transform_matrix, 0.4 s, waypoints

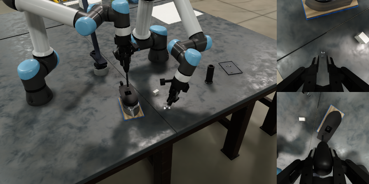R 343 31 247, 1 -1 -100, 26 -97 2, 35. L 548 173 58, -17 -30 -94, -87 50 0, 21. Camera 1306 -400 865, -70 36 -62, 49 87 -5
right matrix: 0.966 0.258 0.010 0.343 0.258 -0.966 -0.014 0.031 0.006 0.016 -1.000 0.247; gripper: 0.035
left matrix: -0.470 -0.866 -0.171 0.548 -0.812 0.501 -0.300 0.173 0.345 -0.002 -0.939 0.058; gripper: 0.021

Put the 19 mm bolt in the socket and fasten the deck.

right matrix: 0.966 0.258 0.002 0.347 0.258 -0.966 -0.014 0.028 -0.001 0.014 -1.000 0.246; gripper: 0.000
left matrix: -0.470 -0.866 -0.171 0.548 -0.812 0.500 -0.300 0.173 0.345 -0.003 -0.939 0.058
